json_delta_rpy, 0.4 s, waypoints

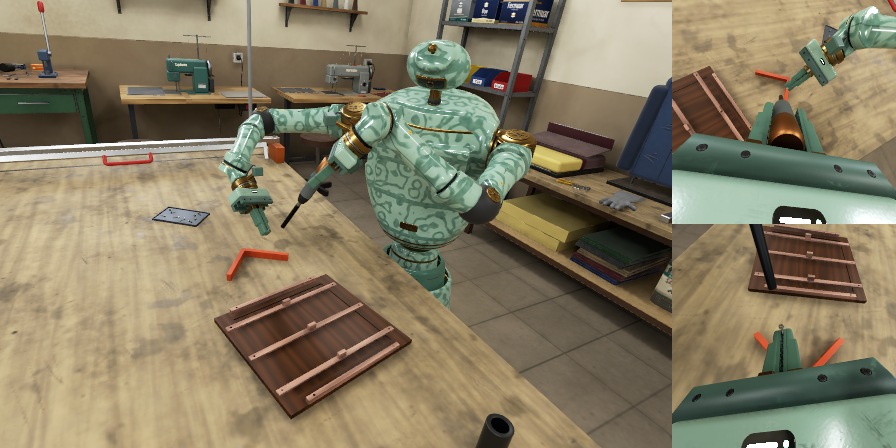R 544 -289 91, 33 73 -60, 94 -20 27, 2. L 528 -154 264, 19 -64 -74, -93 -36 6, 30. Base. Camera 1309 275 598, -81 -38 -45, -46 89 8

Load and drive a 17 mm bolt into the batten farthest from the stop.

{"right": {"position": {"x": 4.6, "y": 35.8, "z": 3.1}, "rotation": {"roll": 5.1, "pitch": -1.8, "yaw": -1.0}, "grip": 0.00}, "left": {"position": {"x": -0.3, "y": 0.1, "z": 0.9}, "rotation": {"roll": -0.1, "pitch": 0.0, "yaw": 0.0}, "grip": 0.00}}
